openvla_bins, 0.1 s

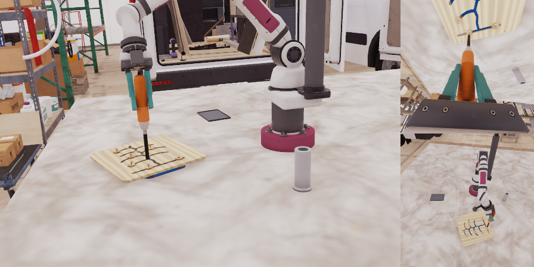R -150 -75 1026, 16 98 -10, 96 -13 23, 31. Camera 443, -6 -95 -31

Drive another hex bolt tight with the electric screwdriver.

128 129 128 128 128 128 0
